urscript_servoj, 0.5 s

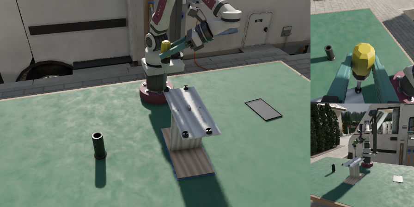R joints -22 16 99 -93 140 -97, 266 -50 352, -34 -78 -53, -92 40 1, 33. Camera 1079 -308 745, -78 22 -58, 27 96 0
servoj([-0.3778, 0.2720, 1.7319, -1.6267, 2.4522, -1.6950])
rq_move(151)

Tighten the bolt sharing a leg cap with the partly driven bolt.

servoj([-0.3783, 0.2708, 1.7319, -1.6258, 2.4504, -1.6917])
rq_move(255)
